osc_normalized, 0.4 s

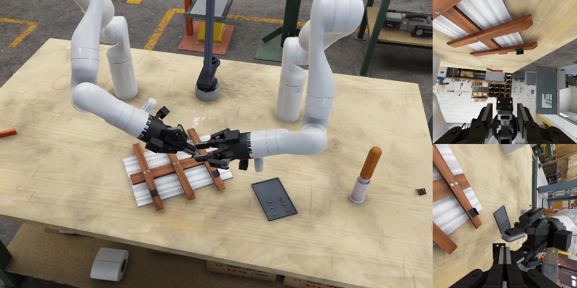R 504 63 202, -15 80 -57, -1 58 81, 0. L 498 107 193, 9 -95 -30, 99 12 -8, 38. Camera 1254 307 1014, -69 -15 -71, -21 98 0

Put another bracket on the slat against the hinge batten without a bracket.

[0.000, 0.000, 0.000, 0.000, 0.000, 0.000, 1.00, -0.033, 0.373, 0.170, 0.035, 0.049, 0.035, 0.11]
